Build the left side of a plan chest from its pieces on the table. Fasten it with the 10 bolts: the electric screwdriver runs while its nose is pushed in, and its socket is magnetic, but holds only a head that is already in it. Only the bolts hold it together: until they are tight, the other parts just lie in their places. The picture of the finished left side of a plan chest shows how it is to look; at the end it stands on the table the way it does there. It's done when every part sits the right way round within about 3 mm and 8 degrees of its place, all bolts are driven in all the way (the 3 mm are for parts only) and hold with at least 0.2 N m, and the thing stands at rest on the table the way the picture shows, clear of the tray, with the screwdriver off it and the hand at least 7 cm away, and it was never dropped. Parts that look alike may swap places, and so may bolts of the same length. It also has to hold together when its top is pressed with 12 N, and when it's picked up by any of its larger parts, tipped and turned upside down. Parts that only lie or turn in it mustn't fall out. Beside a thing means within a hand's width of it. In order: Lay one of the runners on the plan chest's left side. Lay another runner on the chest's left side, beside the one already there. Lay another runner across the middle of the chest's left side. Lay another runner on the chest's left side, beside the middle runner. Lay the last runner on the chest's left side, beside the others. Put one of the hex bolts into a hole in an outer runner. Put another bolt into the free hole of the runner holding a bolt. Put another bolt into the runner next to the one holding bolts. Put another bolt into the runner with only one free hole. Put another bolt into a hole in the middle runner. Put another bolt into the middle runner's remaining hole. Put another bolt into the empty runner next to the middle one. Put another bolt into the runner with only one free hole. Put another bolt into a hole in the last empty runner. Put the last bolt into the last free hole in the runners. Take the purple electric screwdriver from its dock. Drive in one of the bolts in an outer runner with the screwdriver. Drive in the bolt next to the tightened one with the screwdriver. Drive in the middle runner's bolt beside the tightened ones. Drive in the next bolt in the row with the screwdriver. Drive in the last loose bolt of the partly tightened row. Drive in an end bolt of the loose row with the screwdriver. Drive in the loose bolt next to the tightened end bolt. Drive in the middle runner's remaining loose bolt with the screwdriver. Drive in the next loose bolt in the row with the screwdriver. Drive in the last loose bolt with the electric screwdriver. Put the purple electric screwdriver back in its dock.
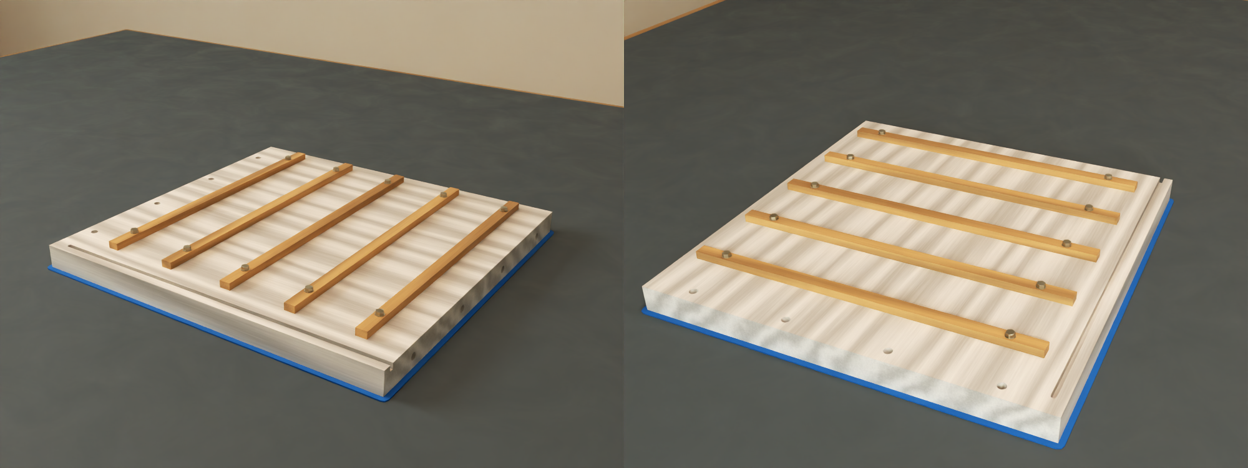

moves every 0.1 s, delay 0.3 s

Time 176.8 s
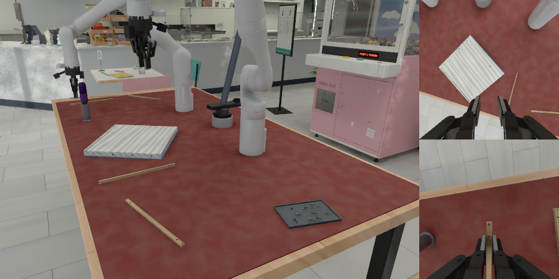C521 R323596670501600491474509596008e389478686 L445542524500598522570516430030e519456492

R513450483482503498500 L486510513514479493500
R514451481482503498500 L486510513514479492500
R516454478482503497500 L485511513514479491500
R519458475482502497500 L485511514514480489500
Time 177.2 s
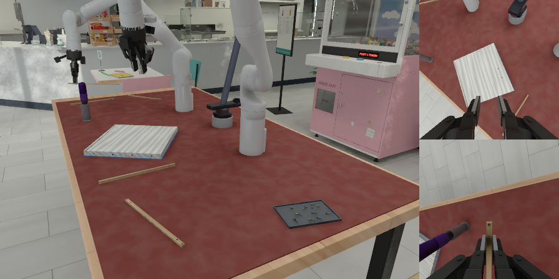C521 R329575663502595468478532592008e398471695 L438546531498591540590519461030e514460487

R521461475482502497500 L485511513514481488500
R524467471482502497500 L485511513514482488500
R526475466483502496500 L485511513514482488500
R528484461483502496500 L486511513515483486500
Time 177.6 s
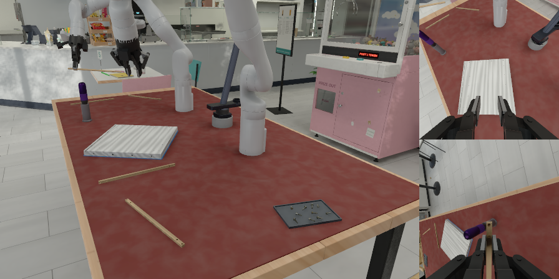C521 R336557654503584446483554582008e407466701 L432550538497582557599509493030e507466480

R530490460482503497500 L486511511515483485500
R533496460482503497500e512497513 L485510511514484484500
R534499460483502496500 L486509514514485484500
R532503461483502496500 L486510514514486483500
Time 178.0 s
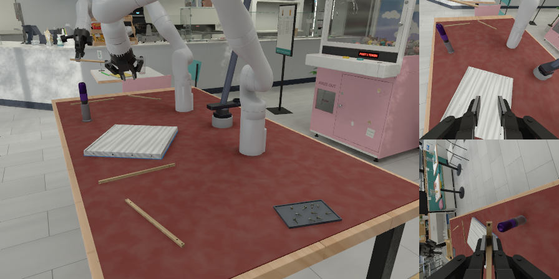C521 R348548638505568427488573567008e414463703 L425554544496569572597487518030e500474474

R531507461483502497500 L486511513514487482500
R530511462482502496500 L485511514515488482500
R530514462482501496500e473527525 L485511514515489482500
R527518466484501496500e464542537 L486509513514490482500
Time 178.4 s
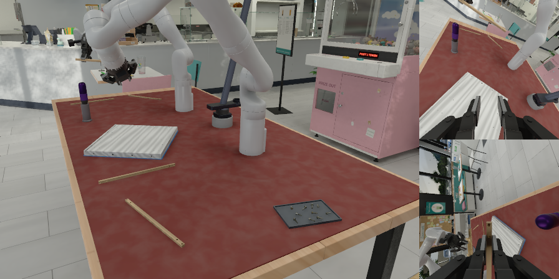C521 R360548623505550414493586550008e415463707 L420557549494556582587462532030e493481470

R525520470485501496500e459558547 L487507513512492482500
R522520474486501497500e456570545 L488507510512493483500
R519522476488501497500 L490507511512494484500
R516524477489501497500 L490507510511495484500
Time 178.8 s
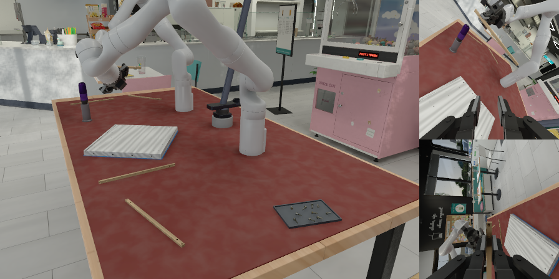C521 R373554605506525403499597525008e400481722 L412561556493538592564430533030e482496465

R515525478491500498500 L489507511511496483500
R514526480494500498500e470560501 L488508514513496481500
R511522485497500499500 L487509516514496479500
R508514490 L487510517514497479500
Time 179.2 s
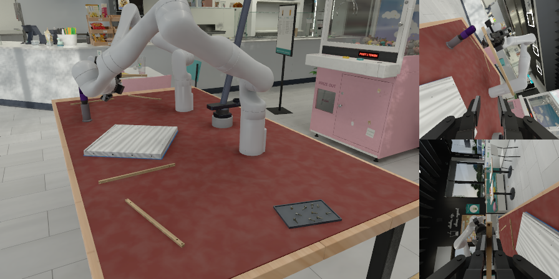C521 R380562595506509401503600509008e387502730 L408563559493525597544414525030e477504463

R504507495500500500500 L488509520511498483500
L489507524508499489500
R500501500 L492503523504500495500
L496502516502500498500
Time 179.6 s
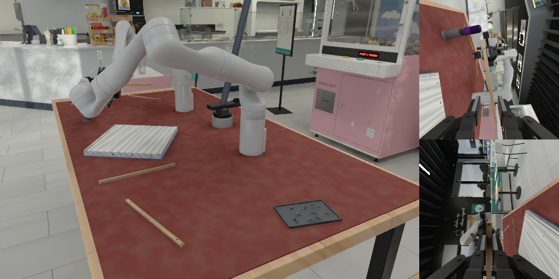C521 R385571588506502400504600503008e377521730 L402566565494508599515402509030e468518464

L499500508
hold
hold
hold
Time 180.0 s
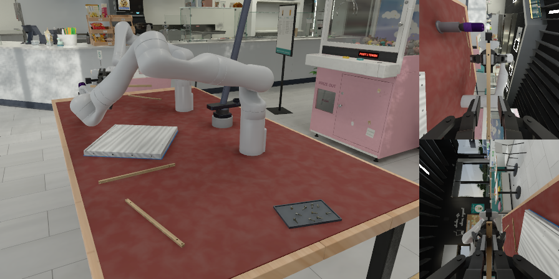C521 R385572588506503400504600503008e377522729 L398568575494501600504400501030e461525468

hold
hold
hold
hold
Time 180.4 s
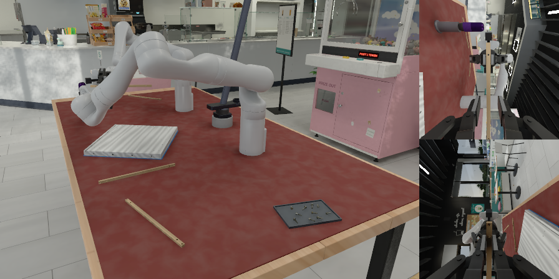C521 R385572588506503400504600503008e377522729 L398568575494501600504400501030e462525467

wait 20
L500500502
L500501504
L500501509
L500501512
L501501514
L500501512
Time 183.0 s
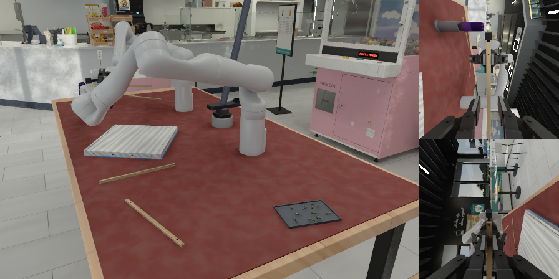C521 R385572588506503400504600503008e377522729 L398569577494501600504400501030e461525468

L500500511
L500499508
L500500506
L499500505
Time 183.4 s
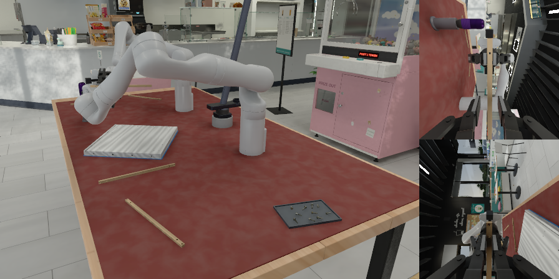C521 R385572588506503400504600503008e377522729 L398569582494501600504400501030e459525470

L500500505
L500500503501500500470
L500500502
hold
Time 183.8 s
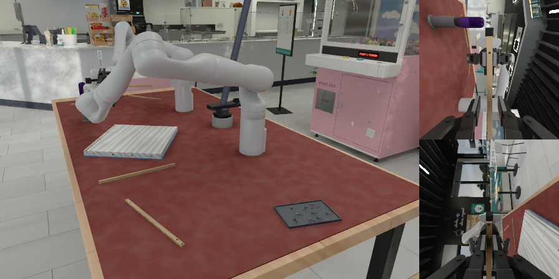C521 R385572588506503400504600503008e377522729 L398569584494501600504400501030e459525471

hold
hold
hold
hold
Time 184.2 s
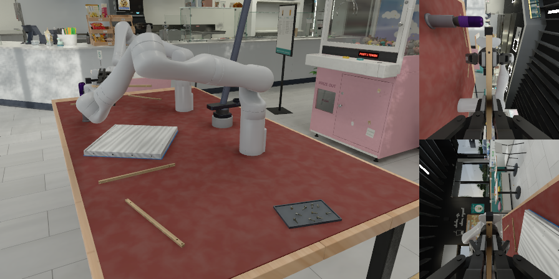C521 R385572588506503400504600503008e377522729 L398569585494500600504400500008e458526471

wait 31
R500500500500500499521
hold
hold
R500500500500500500500
hold
hold
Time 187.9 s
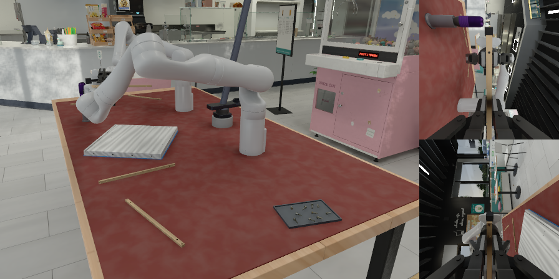C521 R385572588506503400505600503031e377522729 L398569585494500600504400500008e458526471

R500500501 L500499499
R499500504 L499499496
R498498510 L499500491499500500500
R497493519 L502505481
R495486526 L505509473496500500500
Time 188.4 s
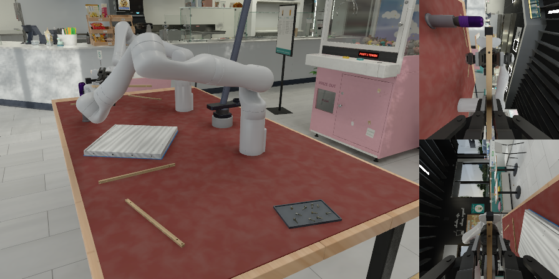C521 R385572588506503400505600503030e377522730 L398569584494500600504400500008e459526471

R491475529502500501500 L505513471490499500500
R488465528504500502500 L506511475484500501500
R487460526507499503500 L506512478481501501500
R488459523509499504500 L505513479480501501500
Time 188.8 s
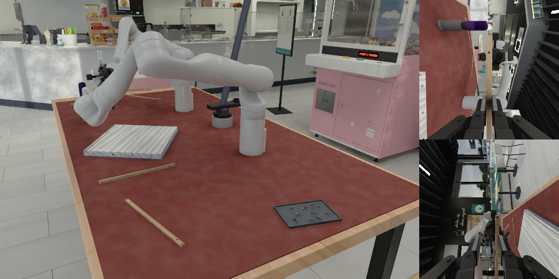C521 R383566599505504400504600504030e386511735 L399573574493507599504400507008e463522468

R487458520510499504500 L505512481481501501500
R488457517511499504500 L505511482481501501500
R486458520511499504500 L506512480480501500500
R482461525511498505500 L507513480480501500500
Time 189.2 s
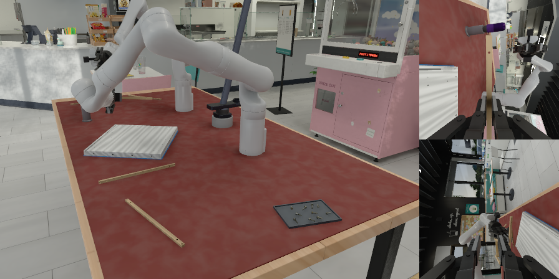C521 R377549609505516401499599516030e406481731 L402578566493533594506406534008e467506472

R476466532512498505500 L507513479479501501500
R474471535512498505500 L507514480479502501500
R472476539512498505500 L507514480479502500500
R472480541513498504500 L507514478478501500500
